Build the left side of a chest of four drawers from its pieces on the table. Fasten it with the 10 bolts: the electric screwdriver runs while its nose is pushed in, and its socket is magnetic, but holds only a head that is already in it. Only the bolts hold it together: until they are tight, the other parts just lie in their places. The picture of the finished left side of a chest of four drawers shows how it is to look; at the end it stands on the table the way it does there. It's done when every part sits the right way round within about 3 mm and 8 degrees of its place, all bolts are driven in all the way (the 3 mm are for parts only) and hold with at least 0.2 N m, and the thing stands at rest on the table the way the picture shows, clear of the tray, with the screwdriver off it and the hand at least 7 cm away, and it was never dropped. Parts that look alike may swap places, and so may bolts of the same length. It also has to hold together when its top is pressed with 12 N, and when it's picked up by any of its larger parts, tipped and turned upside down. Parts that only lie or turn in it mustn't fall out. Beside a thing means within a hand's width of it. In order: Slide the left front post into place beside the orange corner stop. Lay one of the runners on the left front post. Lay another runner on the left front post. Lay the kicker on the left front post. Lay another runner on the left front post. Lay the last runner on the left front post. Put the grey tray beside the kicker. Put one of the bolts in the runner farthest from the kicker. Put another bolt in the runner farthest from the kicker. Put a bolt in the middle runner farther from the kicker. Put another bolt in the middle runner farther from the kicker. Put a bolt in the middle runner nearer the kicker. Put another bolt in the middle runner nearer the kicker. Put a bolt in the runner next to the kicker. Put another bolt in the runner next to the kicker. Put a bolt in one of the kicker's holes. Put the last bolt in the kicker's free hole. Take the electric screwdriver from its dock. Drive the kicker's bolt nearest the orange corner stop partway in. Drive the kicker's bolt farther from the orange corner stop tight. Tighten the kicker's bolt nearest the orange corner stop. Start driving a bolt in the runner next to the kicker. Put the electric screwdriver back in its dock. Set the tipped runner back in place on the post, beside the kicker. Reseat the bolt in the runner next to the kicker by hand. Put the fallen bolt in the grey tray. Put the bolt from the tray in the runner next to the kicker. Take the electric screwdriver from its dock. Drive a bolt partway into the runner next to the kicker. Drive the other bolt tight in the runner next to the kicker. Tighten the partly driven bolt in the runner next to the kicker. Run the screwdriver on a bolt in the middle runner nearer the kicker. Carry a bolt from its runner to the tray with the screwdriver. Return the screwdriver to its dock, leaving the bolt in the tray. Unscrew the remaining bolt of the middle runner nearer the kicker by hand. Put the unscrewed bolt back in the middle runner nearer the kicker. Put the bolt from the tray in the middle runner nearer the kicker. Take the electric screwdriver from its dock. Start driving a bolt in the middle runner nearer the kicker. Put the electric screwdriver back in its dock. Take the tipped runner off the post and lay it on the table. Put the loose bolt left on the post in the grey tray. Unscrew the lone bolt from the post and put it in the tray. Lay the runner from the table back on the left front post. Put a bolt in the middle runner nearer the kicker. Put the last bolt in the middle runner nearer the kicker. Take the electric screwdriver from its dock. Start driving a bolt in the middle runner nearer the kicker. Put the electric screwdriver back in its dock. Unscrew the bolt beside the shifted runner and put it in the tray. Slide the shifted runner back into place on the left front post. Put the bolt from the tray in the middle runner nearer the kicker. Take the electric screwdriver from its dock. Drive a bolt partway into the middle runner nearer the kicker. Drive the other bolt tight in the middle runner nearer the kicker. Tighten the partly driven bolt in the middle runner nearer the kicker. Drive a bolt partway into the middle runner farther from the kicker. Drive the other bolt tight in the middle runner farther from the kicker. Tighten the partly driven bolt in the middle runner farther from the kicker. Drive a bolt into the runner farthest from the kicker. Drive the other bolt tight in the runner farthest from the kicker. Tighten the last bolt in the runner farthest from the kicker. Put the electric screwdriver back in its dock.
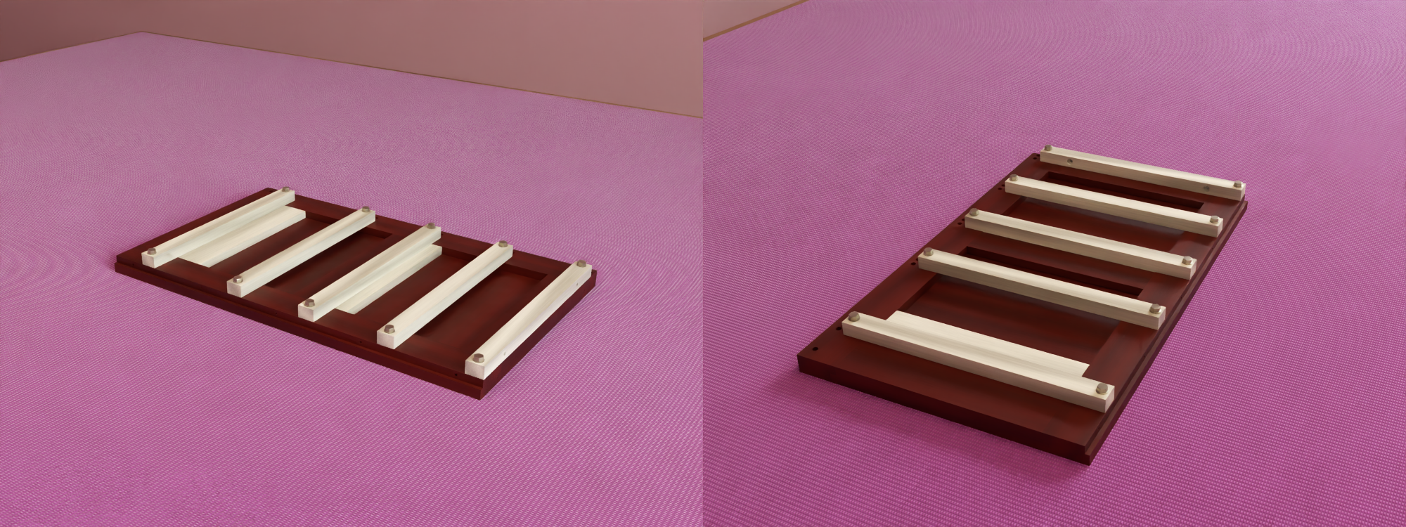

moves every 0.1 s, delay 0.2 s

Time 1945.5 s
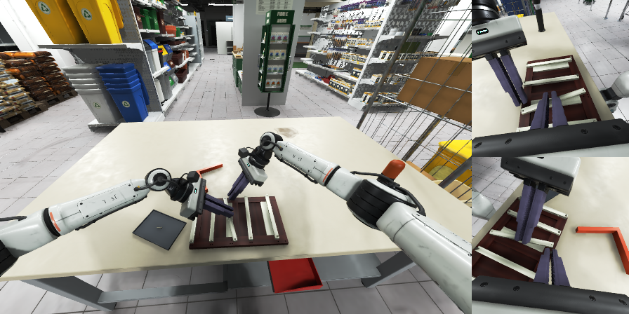C537 R495626350448584481468502595006e572567300 L496621332574567504507499400008e394569275 E496538

hold
hold
hold
hold
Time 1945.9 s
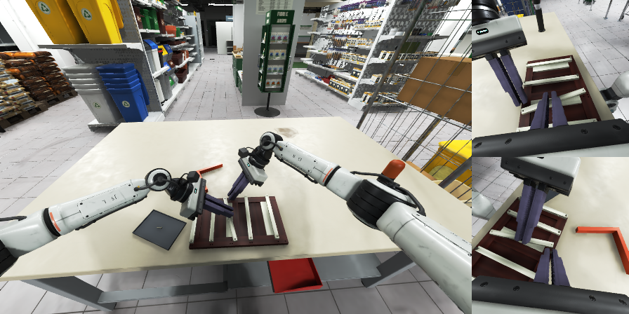C537 R495626350448584481468502595006e572567300 L496621332574567504507499400008e394569275 E496538

hold
hold
hold
hold
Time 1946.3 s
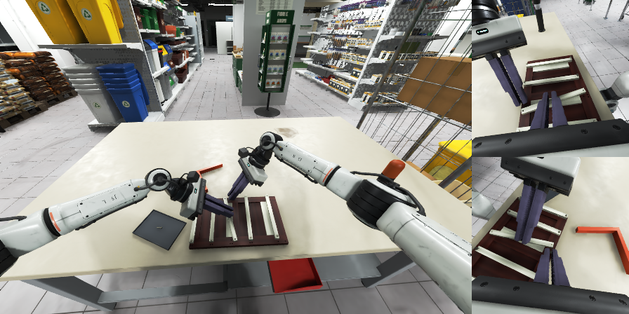C537 R495626350448584481468502595006e572567300 L496621332574567504507499400008e394569275 E496538

hold
hold
hold
hold
